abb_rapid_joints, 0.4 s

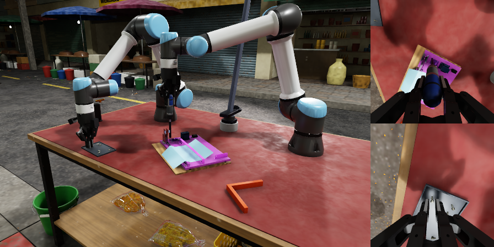R joints -12 25 110 135 90 61, 630 -404 29, 0 0 -100, -95 -30 0, 12. L joints 48 19 87 106 89 -45, 369 -130 219, 0 -1 -100, -100 6 0, 29. Camera 1262 600 482, -77 -55 -31, -58 81 0
T_ROB_R: MoveAbsJ [-12.1,24.9,110.5,135.4,89.7,60.6], vmax, fine, tool0;
T_ROB_R: g_MoveTo 12.3;
T_ROB_L: MoveAbsJ [48.2,18.8,87.0,106.3,89.5,-45.3], vmax, fine, tool0;
T_ROB_L: g_MoveTo 29.2;

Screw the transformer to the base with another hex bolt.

T_ROB_R: MoveAbsJ [-12.1,24.9,110.5,135.4,89.7,61.1], vmax, fine, tool0;
T_ROB_R: g_MoveTo 0.3;
T_ROB_L: MoveAbsJ [48.1,18.9,87.3,106.6,89.5,-45.4], vmax, fine, tool0;
T_ROB_L: g_MoveTo 0.0;
